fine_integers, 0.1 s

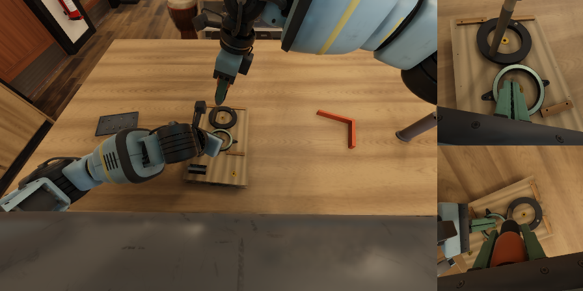R 546 -5 187, 5 19 -98, 97 -26 0, 37. L 485 17 50, 58 -33 -75, -50 -87 0, 2. Base. Camera 201 1 472, 51 1 -86, 1 -100 0
54639,-472,18738,-23833,-18350,-2381,3691,48471,1656,4965,26802,-7099,10225,182,0,0,0

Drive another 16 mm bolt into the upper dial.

54661,-480,18736,-23824,-18331,-2347,35,48506,1660,4778,26831,-7082,10184,0,0,4,1
